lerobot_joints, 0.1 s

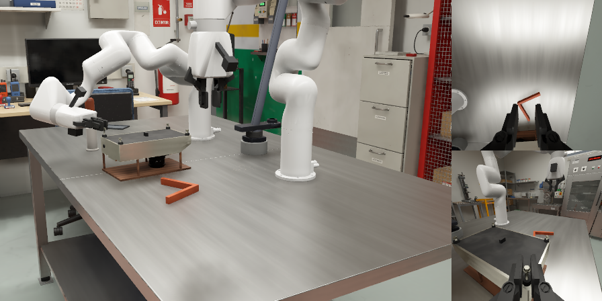R joints -152 -65 140 70 96 127 -136, 567 -43 151, -54 83 -11, 84 54 1, 11. L joints 5 -15 -23 121 -6 73 -106, 441 481 290, 0 0 -100, 100 0 0, 25. Camera 983 1499 439, -48 -84 -23, -87 50 0
{"right_j1.pos": -152.3, "right_j2.pos": -64.8, "right_j3.pos": 139.7, "right_j4.pos": 69.6, "right_j5.pos": 96.0, "right_j6.pos": 126.8, "right_j7.pos": -136.0, "right_grip.pos": 12, "left_j1.pos": 4.6, "left_j2.pos": -14.9, "left_j3.pos": -23.4, "left_j4.pos": 120.8, "left_j5.pos": -6.4, "left_j6.pos": 72.8, "left_j7.pos": -106.3, "left_grip.pos": 28}

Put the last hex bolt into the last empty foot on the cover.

{"right_j1.pos": -154.6, "right_j2.pos": -66.9, "right_j3.pos": 141.8, "right_j4.pos": 67.4, "right_j5.pos": 98.0, "right_j6.pos": 128.6, "right_j7.pos": -135.0, "right_grip.pos": 8, "left_j1.pos": 4.7, "left_j2.pos": -14.7, "left_j3.pos": -23.4, "left_j4.pos": 120.7, "left_j5.pos": -6.4, "left_j6.pos": 72.9, "left_j7.pos": -106.2, "left_grip.pos": 28}
